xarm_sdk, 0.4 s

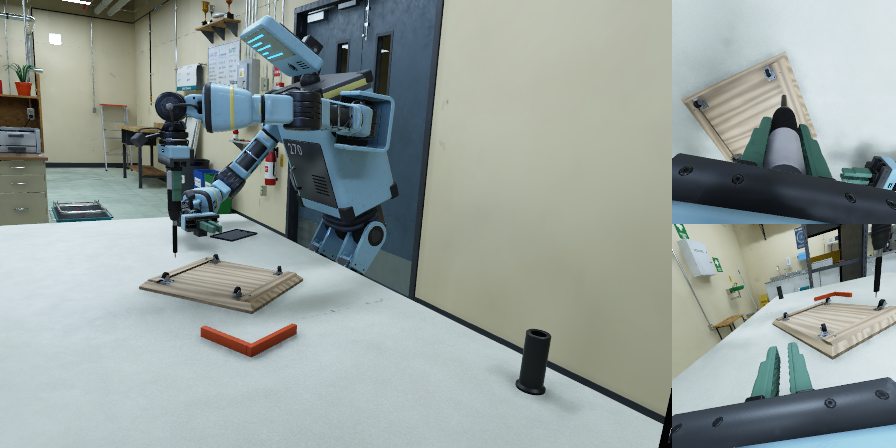R 452 90 77, -17 98 -4, 99 17 0, 12. L 638 314 223, -1 0 -100, 0 -100 0, 31. Base. Camera 966 1506 419, -55 -81 -20, -83 55 6
right.set_servo_cartesian([452.1, 90.3, 76.7, 176.2, -87.6, 103.4])
right.set_gripper_position(89)
left.set_servo_cartesian([638.0, 314.4, 223.0, 179.8, 0.8, -0.3])
left.set_gripper_position(241)
base.move(0.0, 0.0, 0.0)

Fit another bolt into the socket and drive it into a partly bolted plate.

right.set_servo_cartesian([451.9, 90.1, 76.8, 176.0, -87.7, 103.7])
left.set_servo_cartesian([665.6, 343.0, 209.9, 180.3, 0.4, -0.2])
left.set_gripper_position(3)
base.move(-0.1, 0.0, 0.0)
